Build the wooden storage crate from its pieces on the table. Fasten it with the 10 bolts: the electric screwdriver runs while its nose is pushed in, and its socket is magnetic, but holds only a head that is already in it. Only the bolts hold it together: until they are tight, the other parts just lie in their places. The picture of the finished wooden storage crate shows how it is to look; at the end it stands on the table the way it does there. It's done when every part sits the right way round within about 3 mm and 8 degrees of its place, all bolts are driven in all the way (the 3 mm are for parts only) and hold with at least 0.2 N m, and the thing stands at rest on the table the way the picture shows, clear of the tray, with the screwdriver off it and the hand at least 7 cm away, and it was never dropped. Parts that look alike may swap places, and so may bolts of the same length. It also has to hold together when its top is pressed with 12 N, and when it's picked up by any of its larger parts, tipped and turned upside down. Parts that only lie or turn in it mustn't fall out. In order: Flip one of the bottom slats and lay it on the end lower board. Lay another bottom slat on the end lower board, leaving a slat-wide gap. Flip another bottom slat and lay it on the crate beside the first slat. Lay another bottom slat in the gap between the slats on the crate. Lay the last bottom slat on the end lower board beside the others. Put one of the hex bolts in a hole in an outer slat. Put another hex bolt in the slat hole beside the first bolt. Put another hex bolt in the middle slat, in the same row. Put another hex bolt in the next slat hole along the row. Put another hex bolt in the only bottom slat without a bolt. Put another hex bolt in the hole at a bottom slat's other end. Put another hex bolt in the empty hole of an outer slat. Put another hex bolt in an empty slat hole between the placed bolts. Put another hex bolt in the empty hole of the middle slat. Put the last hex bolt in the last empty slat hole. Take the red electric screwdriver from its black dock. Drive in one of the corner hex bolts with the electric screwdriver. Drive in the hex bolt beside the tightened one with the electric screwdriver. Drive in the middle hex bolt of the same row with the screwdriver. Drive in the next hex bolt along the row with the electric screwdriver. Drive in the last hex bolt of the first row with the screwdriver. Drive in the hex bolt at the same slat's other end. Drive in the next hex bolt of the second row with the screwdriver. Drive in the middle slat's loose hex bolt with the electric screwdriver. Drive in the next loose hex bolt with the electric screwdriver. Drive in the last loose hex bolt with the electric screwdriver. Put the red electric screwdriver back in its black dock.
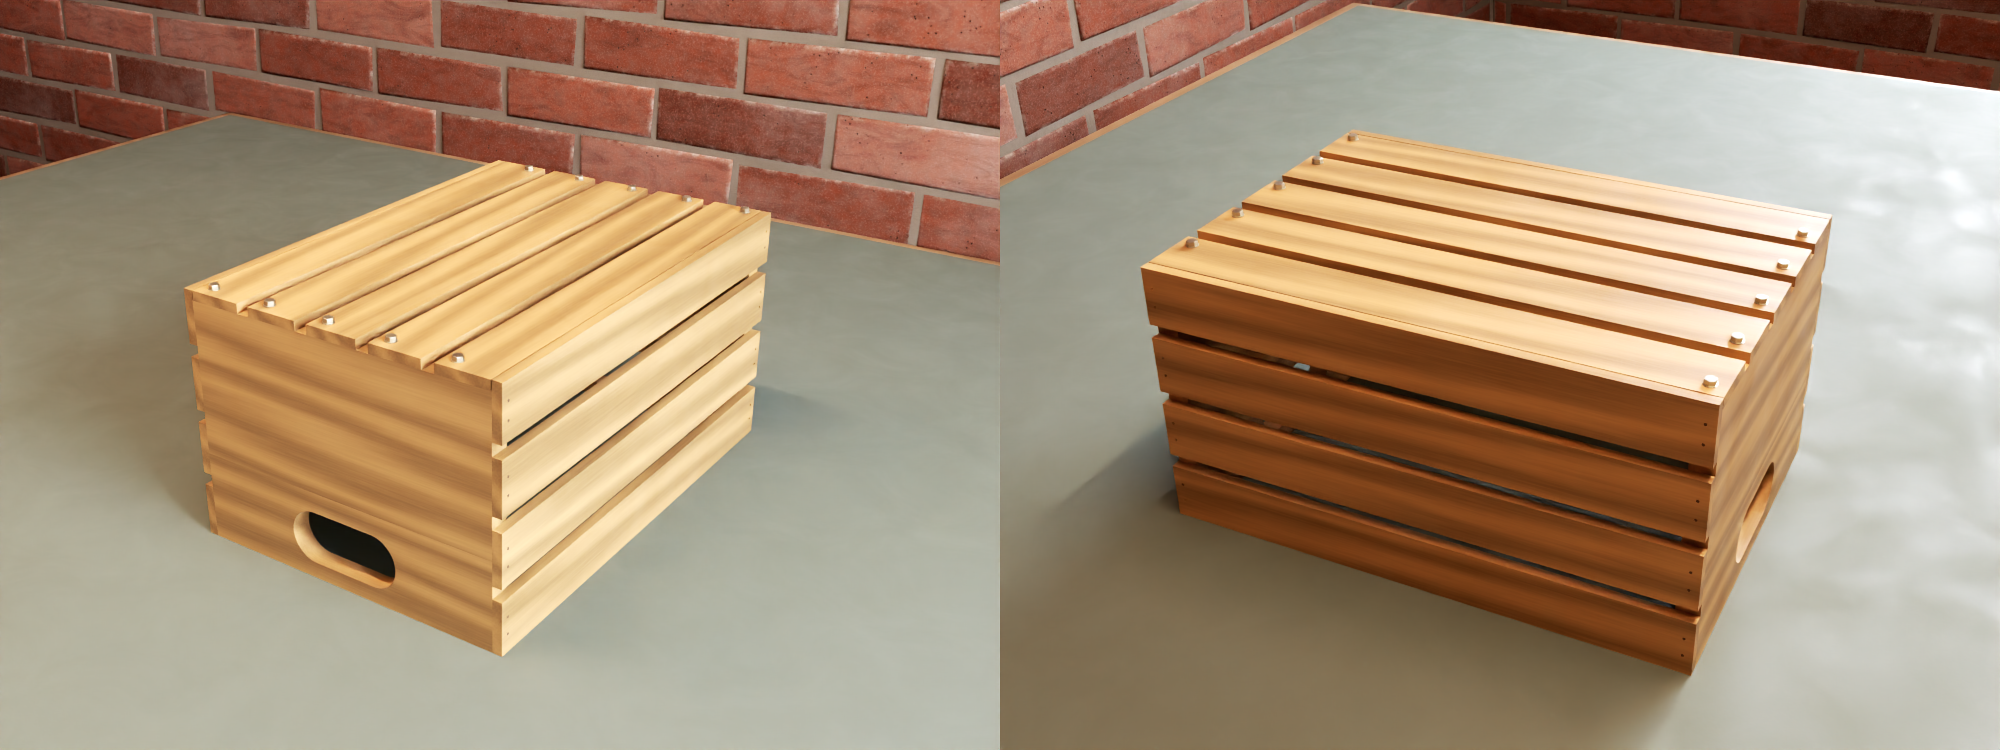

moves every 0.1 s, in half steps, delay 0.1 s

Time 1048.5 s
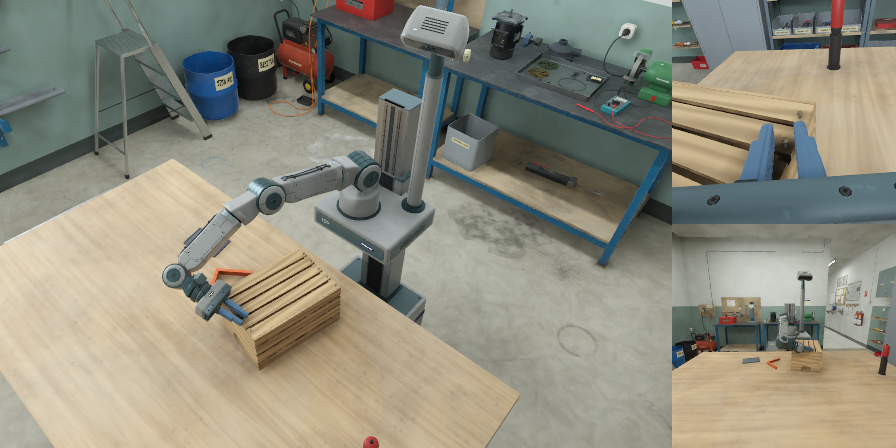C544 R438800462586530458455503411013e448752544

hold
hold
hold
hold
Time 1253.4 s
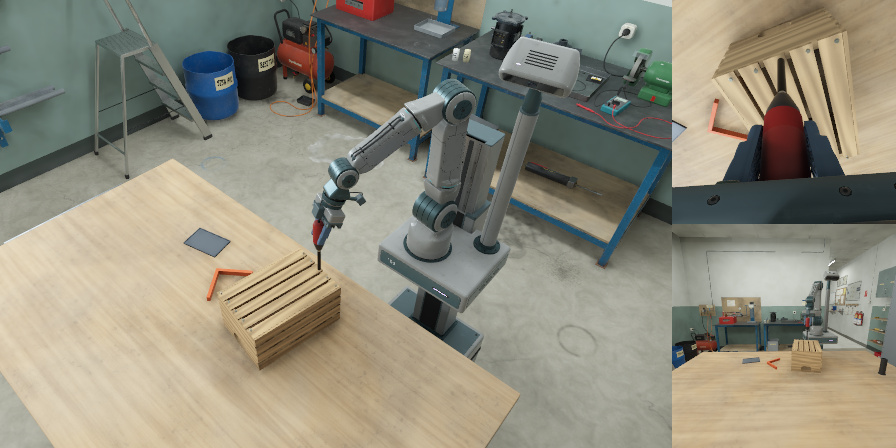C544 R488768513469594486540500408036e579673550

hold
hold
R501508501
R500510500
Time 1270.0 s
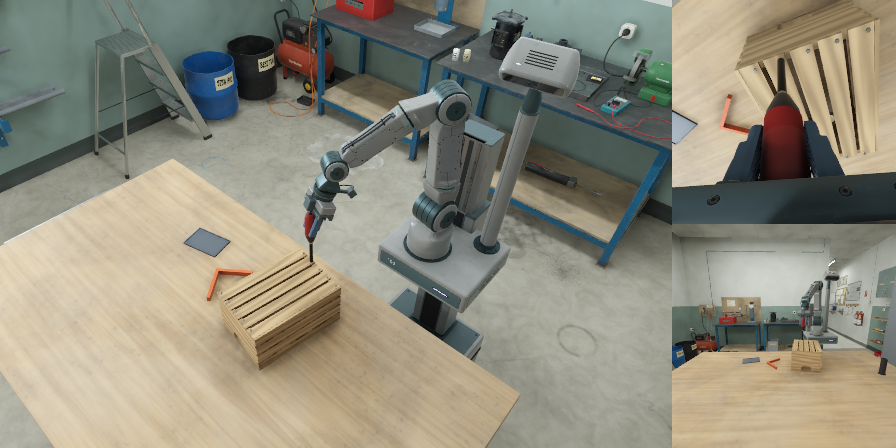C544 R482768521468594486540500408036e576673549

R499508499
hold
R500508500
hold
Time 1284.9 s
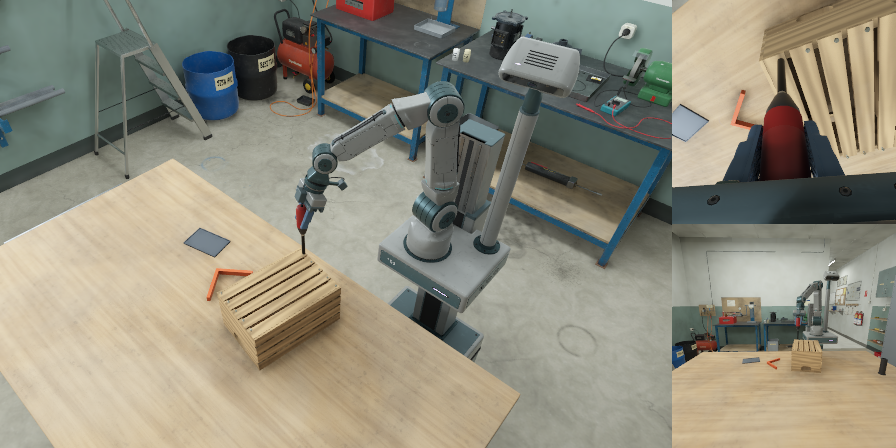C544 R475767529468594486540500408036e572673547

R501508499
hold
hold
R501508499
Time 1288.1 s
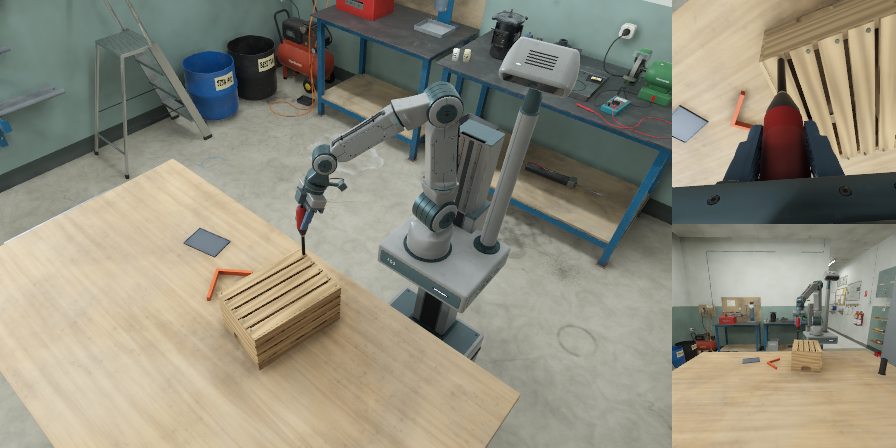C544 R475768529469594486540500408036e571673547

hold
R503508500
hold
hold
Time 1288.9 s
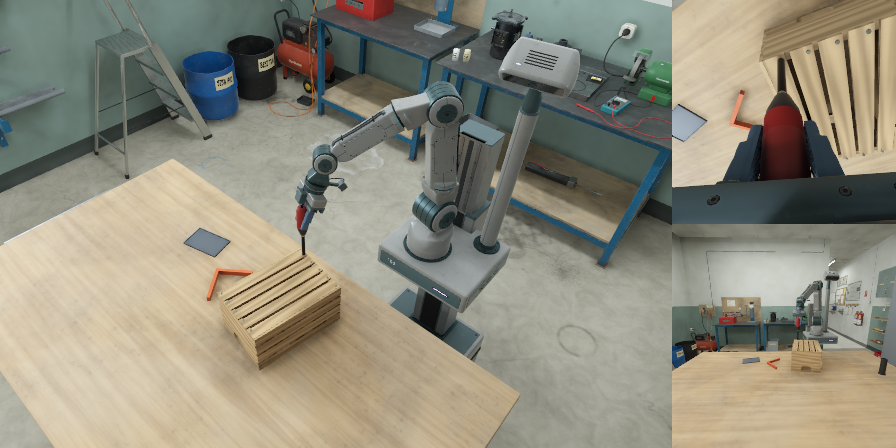C544 R475769530468594486540500408036e571673547

hold
hold
hold
hold
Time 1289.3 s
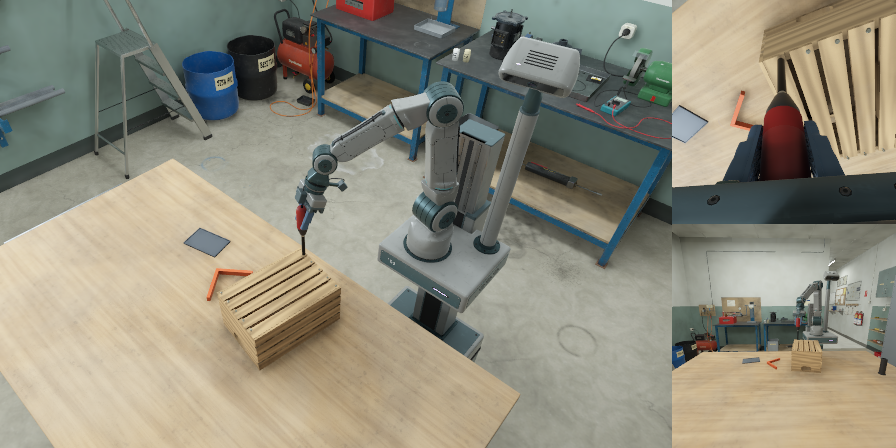C544 R475769530468594486540500408036e571673547

hold
hold
hold
hold
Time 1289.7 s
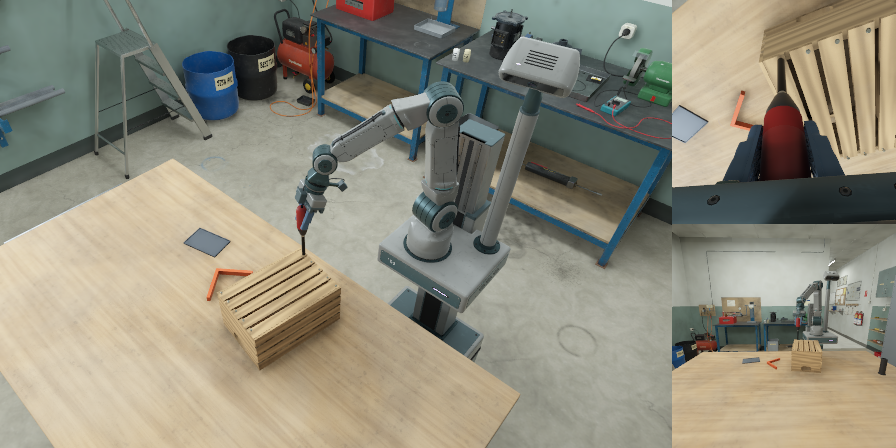C544 R475769530468594486540500408036e571673547

hold
hold
hold
hold
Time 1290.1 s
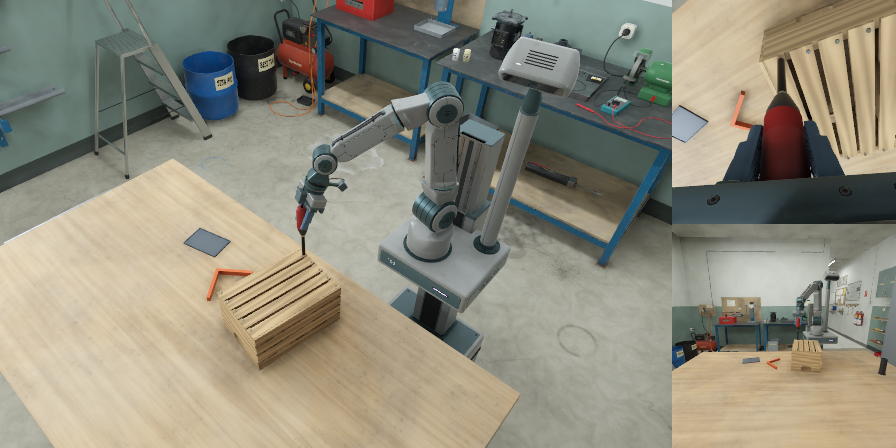C544 R475769530468594486540500408036e571673547

hold
hold
hold
hold
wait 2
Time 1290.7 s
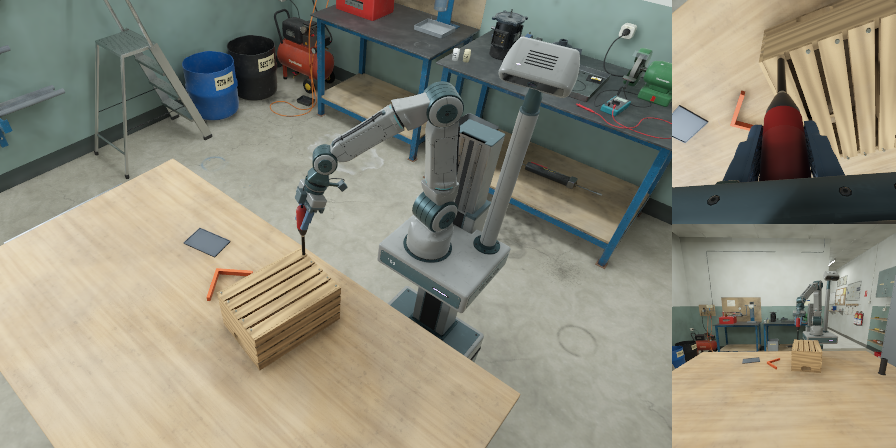C544 R475769530468594486540500408036e571673547

hold
R501500501
R503476500
R503458500
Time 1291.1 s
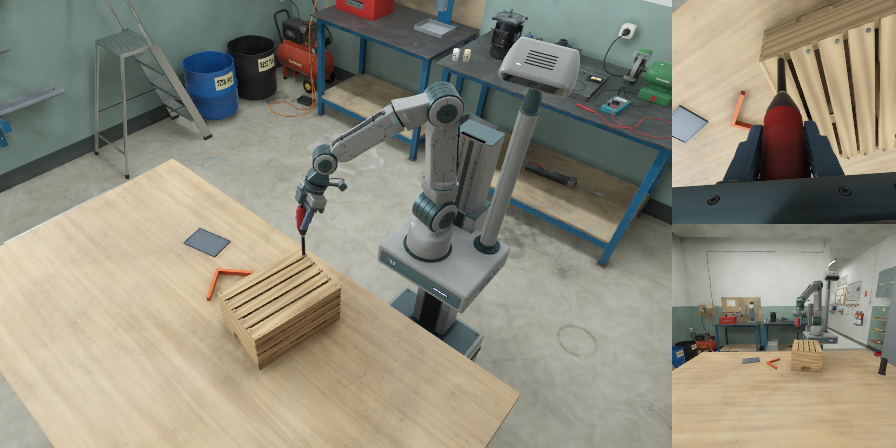C544 R475768530469594486540500408036e572673548

R503456500
R500468500
hold
R500494500
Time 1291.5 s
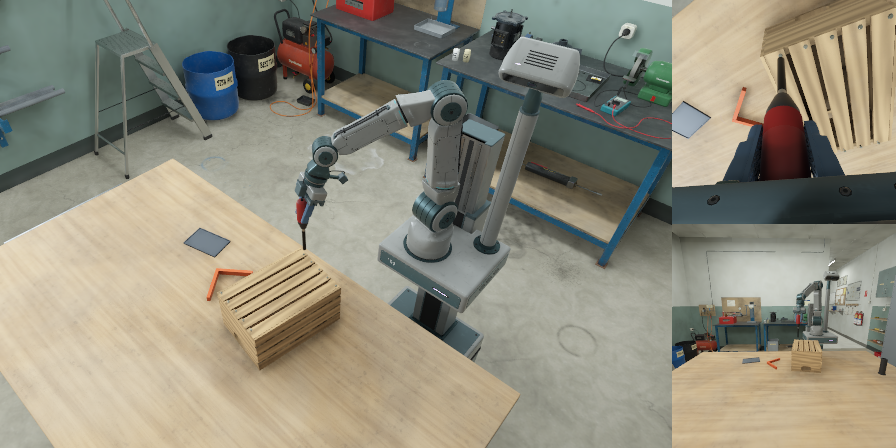C544 R475761529469594486540500408036e574673549

hold
hold
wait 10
R491498495
R478498485
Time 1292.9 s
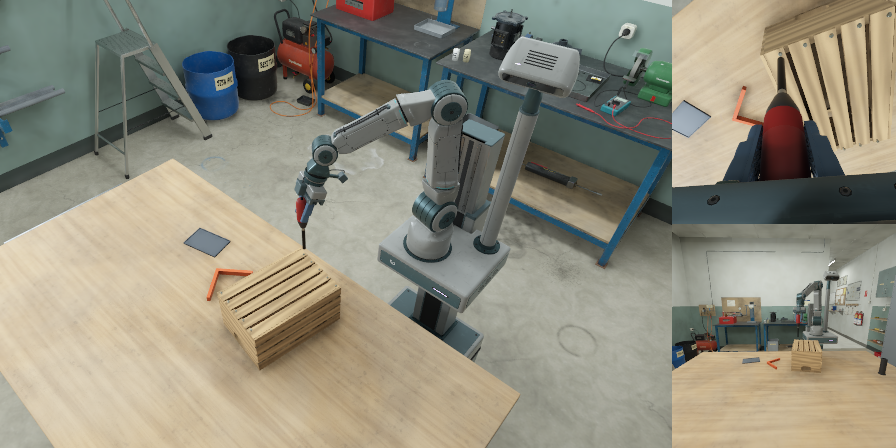C544 R475761529469594486540500408036e574673549

R459498470
R439498457
R425496446500498500500
R415494439
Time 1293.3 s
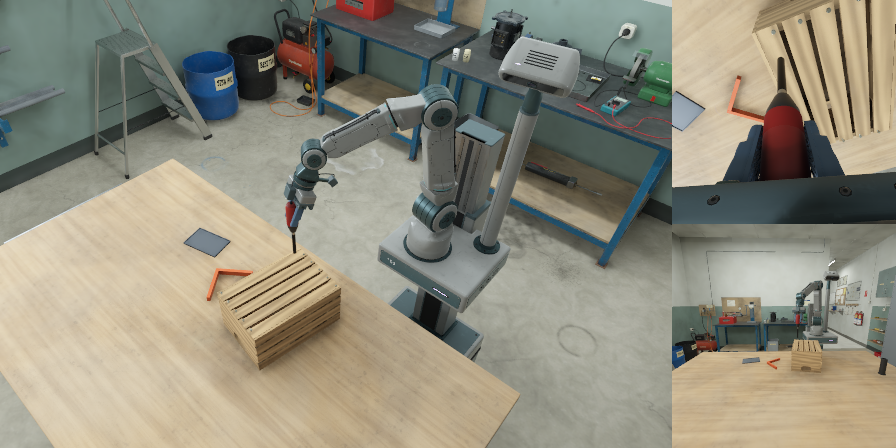C544 R464761521470594486540500409036e564675541

R410492438500498503500
R409494439
R409494439500498503500
R407492438499498501500
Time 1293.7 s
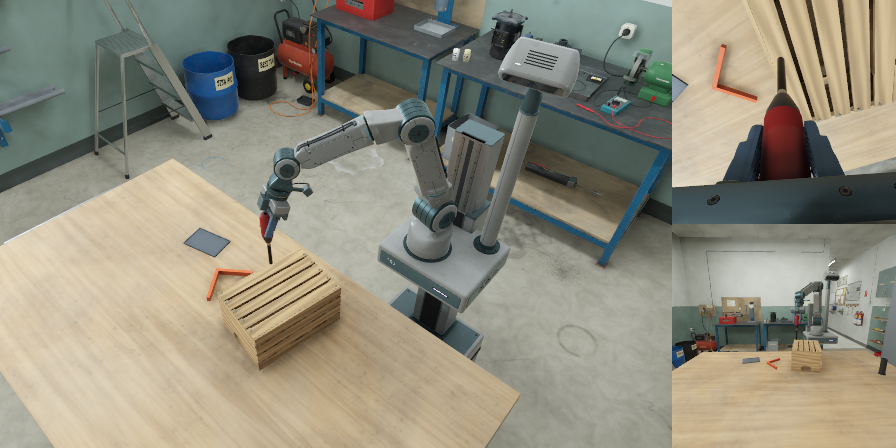C544 R444760507469594486542500409036e548681531

R409492436499498501500
R407494438
R410494438
R412494442499498501500
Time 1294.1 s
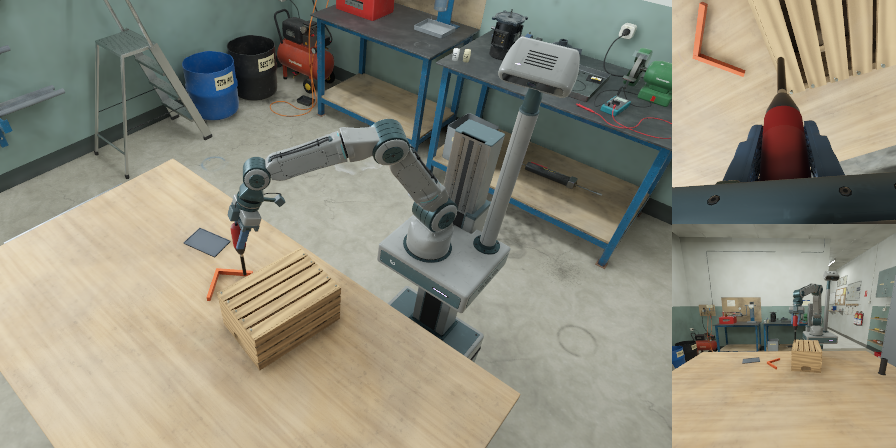C544 R425759494470594486542500409036e531692522

R425500451
R444510464500498503500
R467518477
R487522491
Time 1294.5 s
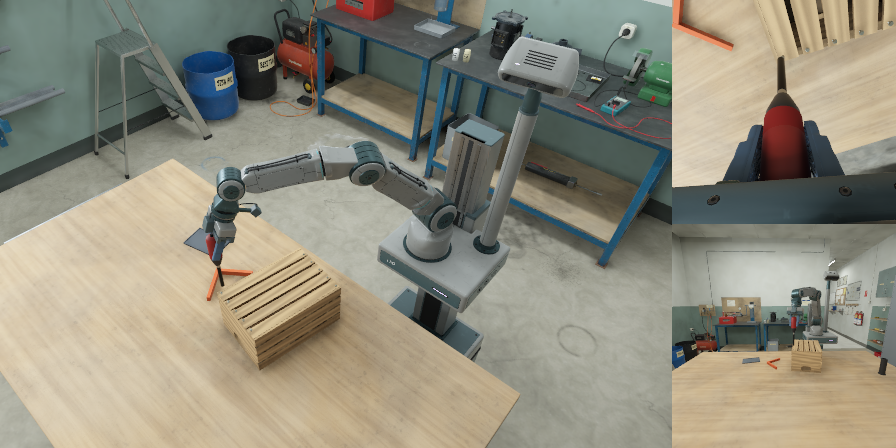C544 R415762487469594485543500410036e519703517

R499518499
hold
hold
R500496500
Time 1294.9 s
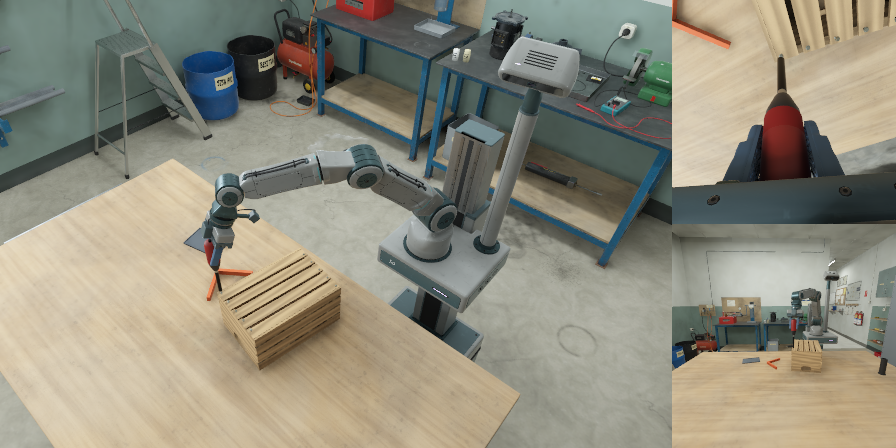C544 R415764487469594485543500410036e519704517

hold
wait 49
R503502500
R503508500
R503510500
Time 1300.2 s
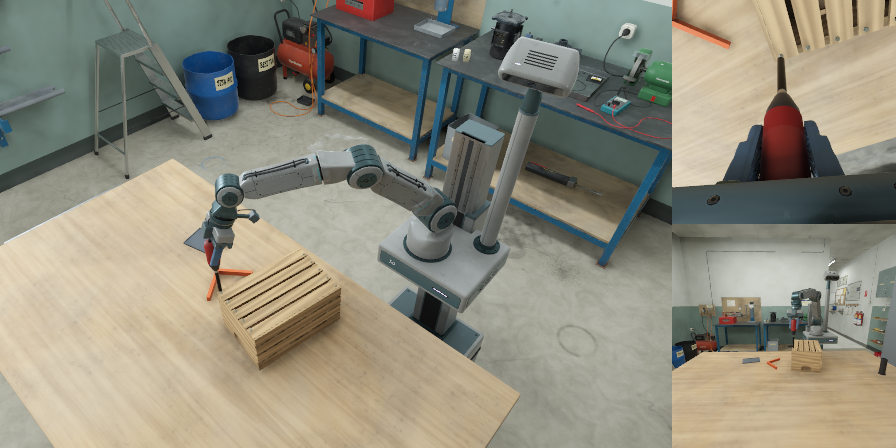C544 R415765487469594485543500410036e519704517

R501510501
R501508501499500499500
R501506501
R501506499500500500500
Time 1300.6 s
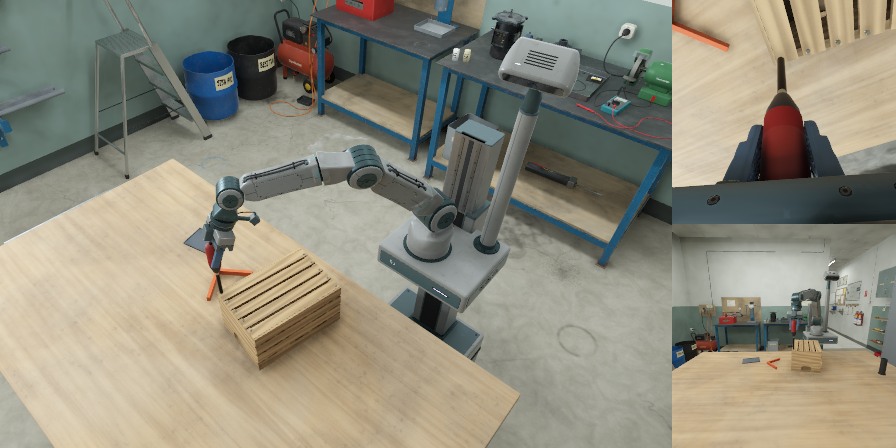C544 R415766487469594485543499410036e518704517

R501508499
R501512499
R500514500
hold
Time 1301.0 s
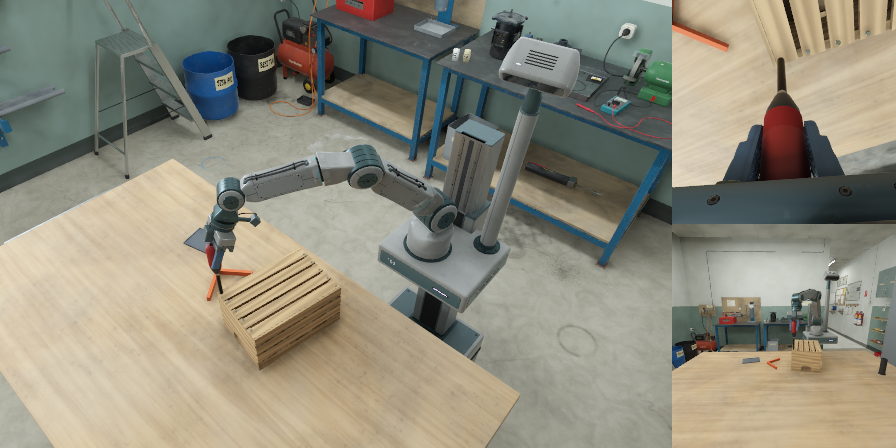C544 R416767487469594485543500410036e519704517

R500512497
hold
hold
hold
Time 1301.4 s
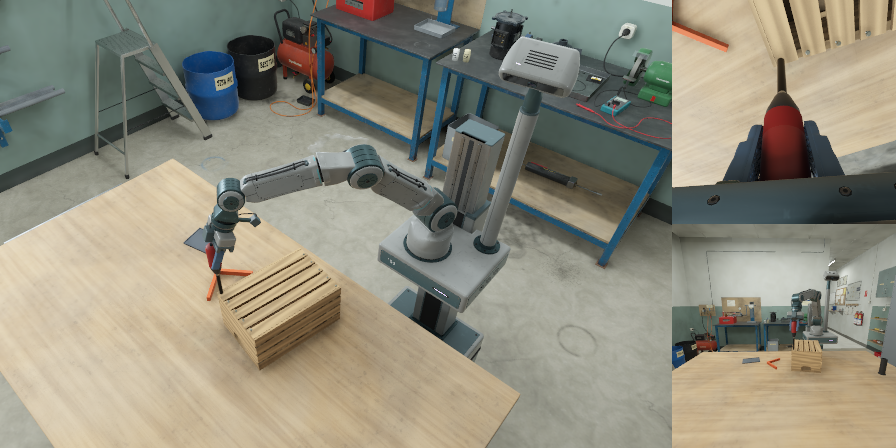C544 R416767487469594485543500410036e519704517

R500510500
hold
hold
hold
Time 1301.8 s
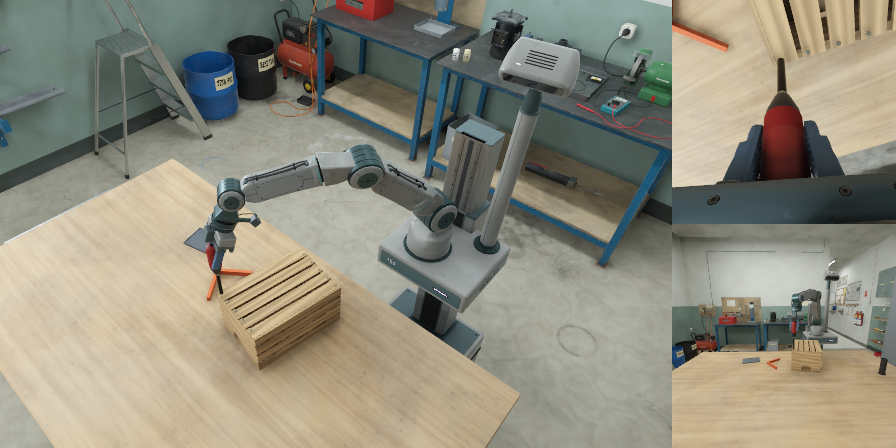C544 R416767487469594485543500410036e519704517

hold
hold
hold
R499512499
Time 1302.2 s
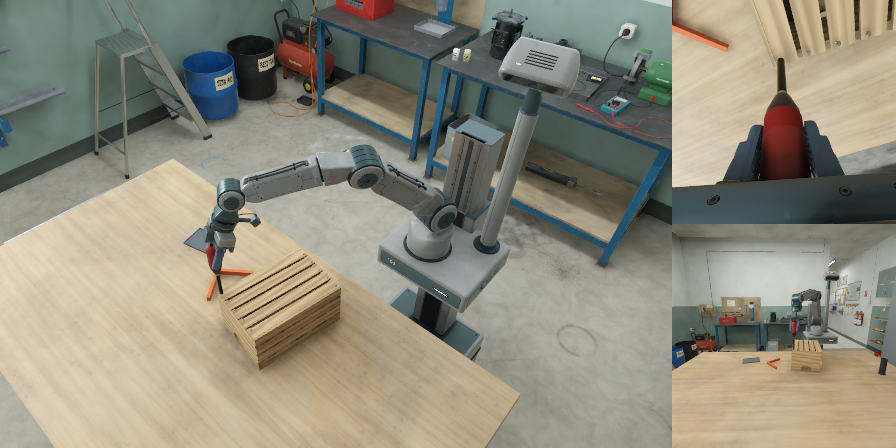C544 R416767487469594485543500410036e519704517

hold
hold
R500510497
hold
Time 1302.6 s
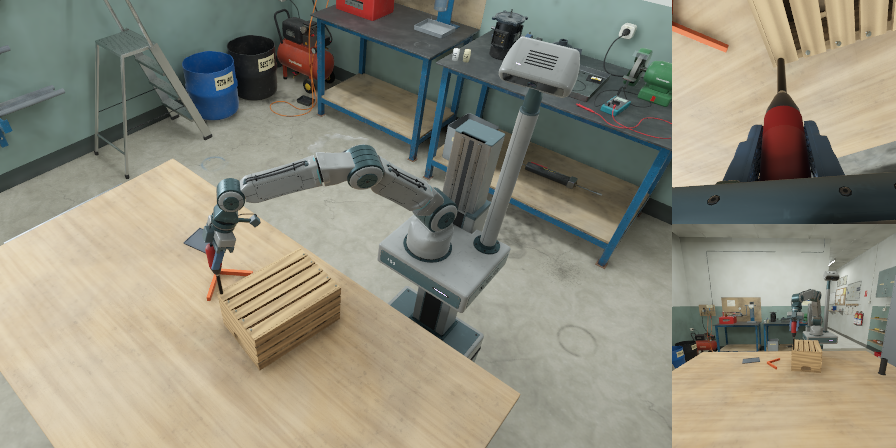C544 R415768487469594485543500410036e519704517

hold
R501512499
hold
hold
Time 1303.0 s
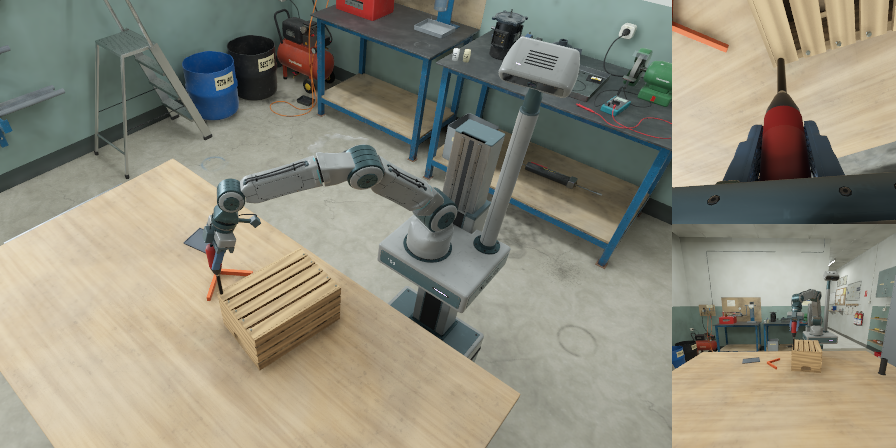C544 R416768487468594485543500410036e519704517

hold
hold
hold
hold
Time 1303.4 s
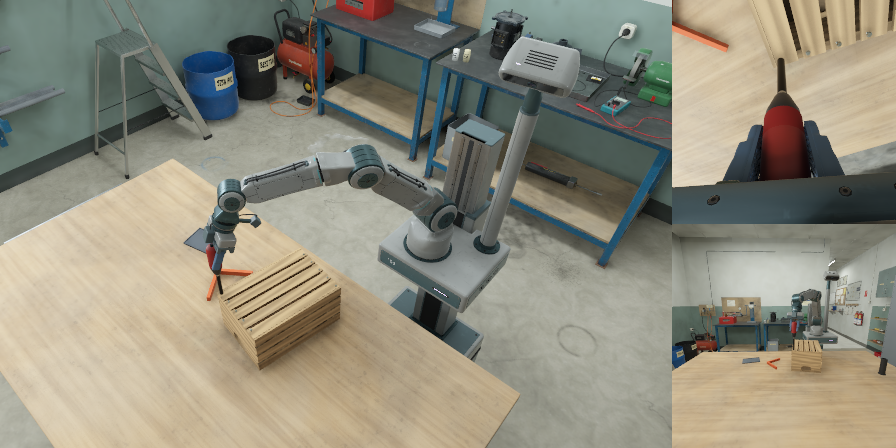C544 R416768487468594485543500410036e519704517

hold
hold
R499512499
hold
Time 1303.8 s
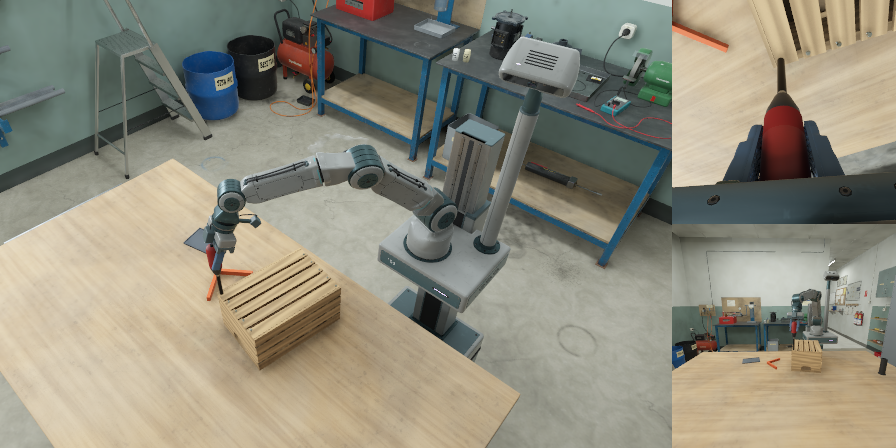C544 R416768487469594485543500410036e519704517

R500512500
hold
hold
hold
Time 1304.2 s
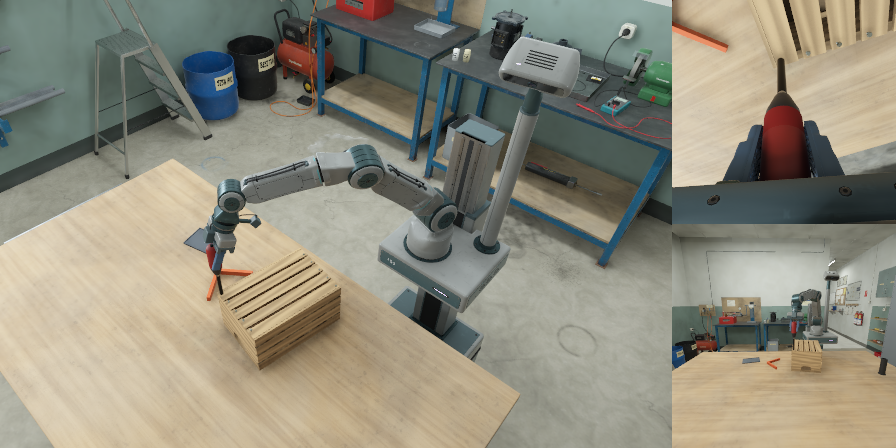C544 R416768487468594485543500410036e519704517

R499510499
hold
R500512497
hold
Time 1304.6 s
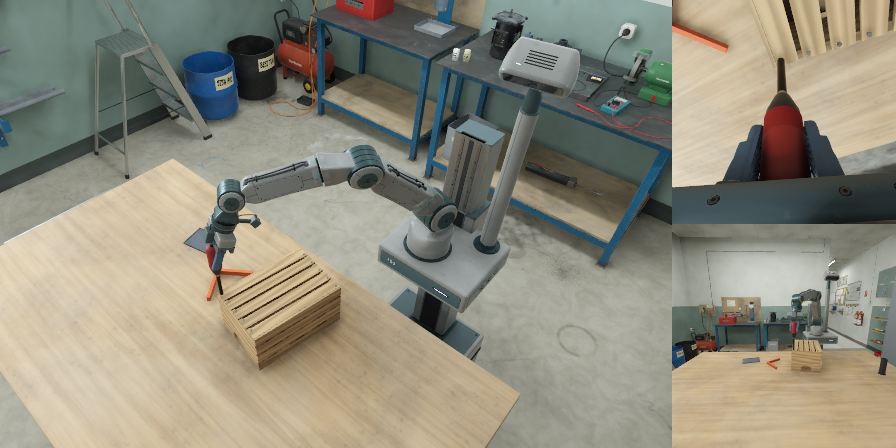C544 R416768487469594485543500410036e519704517

hold
R500510500
hold
hold
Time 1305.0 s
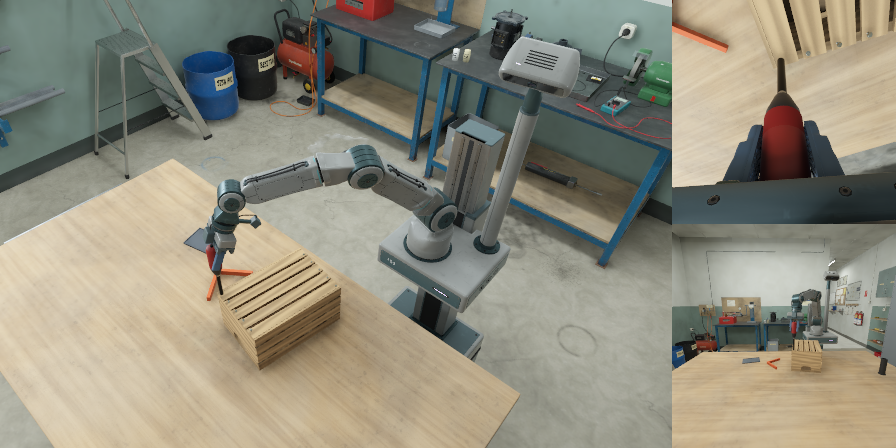C544 R416768487469594485543500410036e519704517

hold
hold
hold
hold
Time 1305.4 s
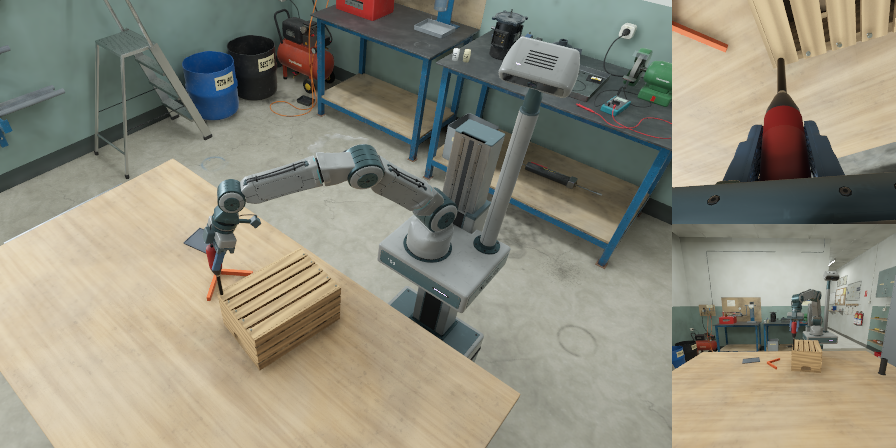C544 R416768487469594485544500410036e519704517

hold
hold
hold
hold
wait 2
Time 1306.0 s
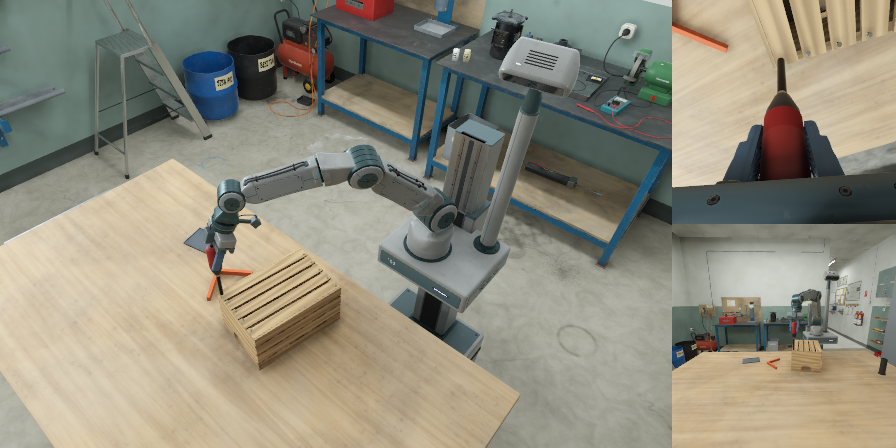C544 R416768487469594485543500410036e519704517

hold
hold
hold
hold
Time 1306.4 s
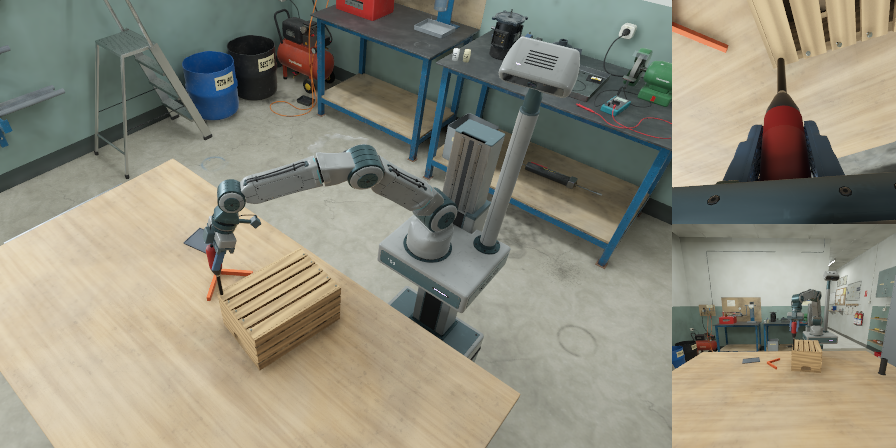C544 R416768487469594485543500410036e519704517

hold
hold
hold
hold
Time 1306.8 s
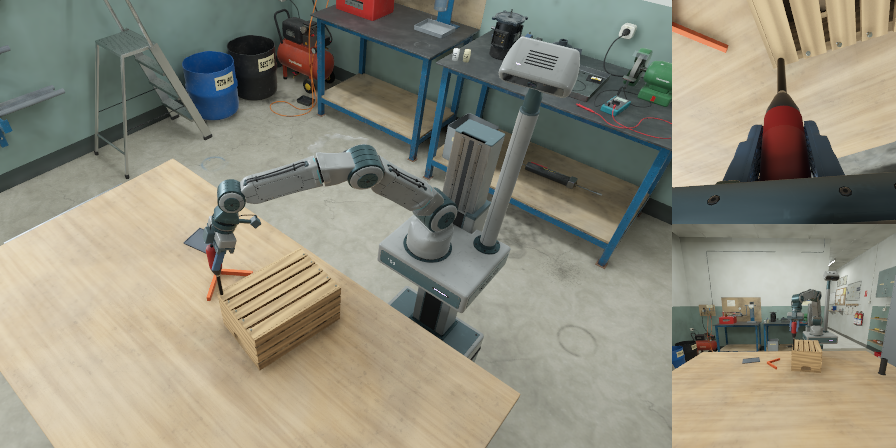C544 R416768487469594485543500410036e519704517

hold
hold
hold
hold
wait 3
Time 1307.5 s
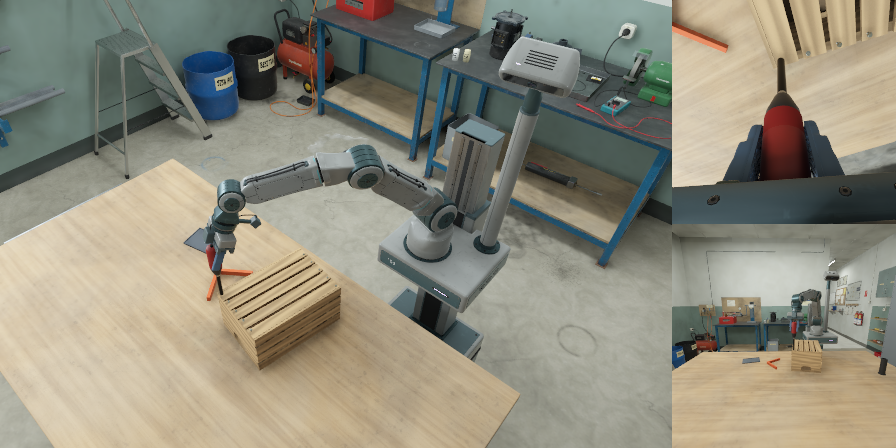C544 R416768487469594485543500410036e519704517

R499504499
R499482499
R500462497
R510464490
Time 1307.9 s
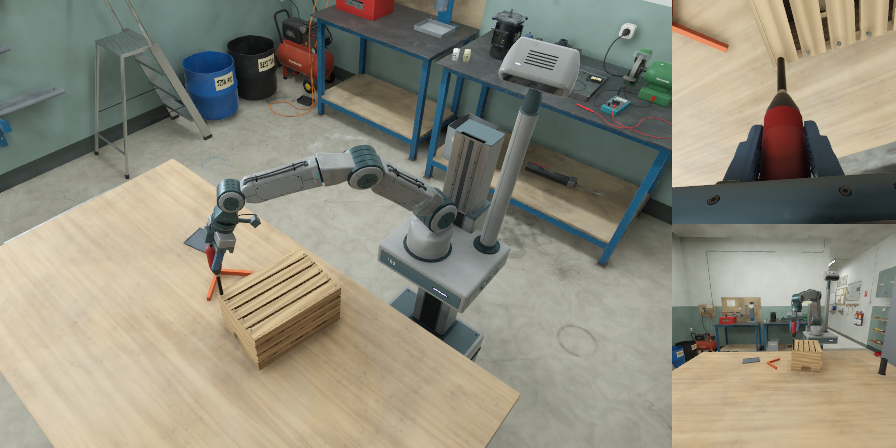C544 R415767487469594485543500410036e519704517

R519476482
R526498469
R527504465
R526504469501500499500
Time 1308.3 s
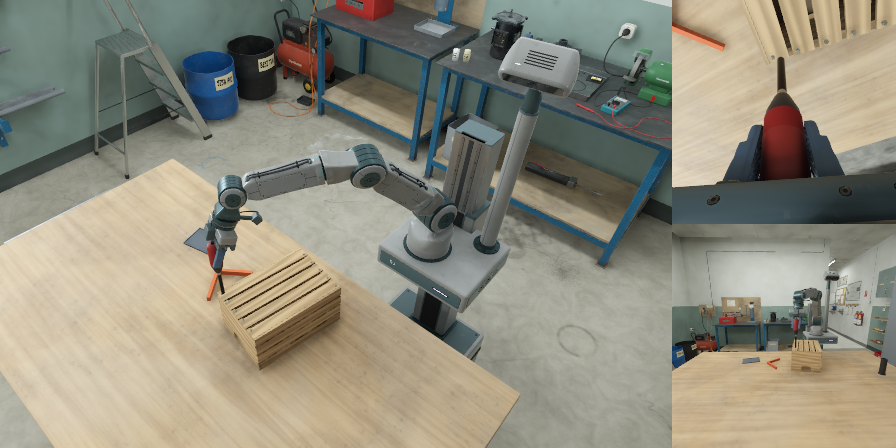C544 R419763483469594485543500410036e522702515

R519502480
hold
hold
hold
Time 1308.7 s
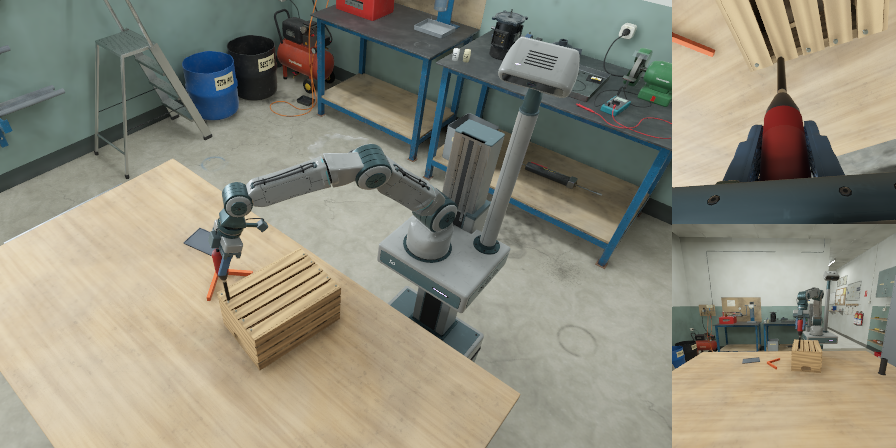C544 R422764479470594486543500410036e523701514

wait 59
R503498500
R503504500499500501500
R503508500
R503510500499500501500
